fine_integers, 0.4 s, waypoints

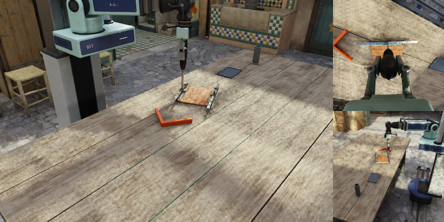R 501 205 202, 0 0 -100, -41 91 0, 37. Base. Camera 1292 -750 610, -60 63 -50, 73 68 0
50059,20460,20245,6602,-30674,12,3717,0,0,0

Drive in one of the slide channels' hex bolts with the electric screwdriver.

50084,20483,19554,6616,-30669,15,0,0,-11,0
